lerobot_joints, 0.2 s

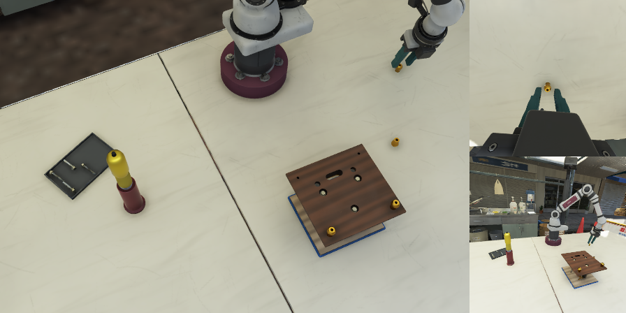R joints -56 41 108 10 45 40, 161 336 41, -25 6 -97, -25 -97 0, 26. Camera 719 -395 1005, -45 21 -87, 43 90 0
{"j1.pos": -55.6, "j2.pos": 40.6, "j3.pos": 107.7, "j4.pos": 10.5, "j5.pos": 45.3, "j6.pos": 40.1, "grip.pos": 33}

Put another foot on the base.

{"j1.pos": -55.5, "j2.pos": 40.9, "j3.pos": 107.8, "j4.pos": 11.1, "j5.pos": 44.8, "j6.pos": 39.6, "grip.pos": 33}
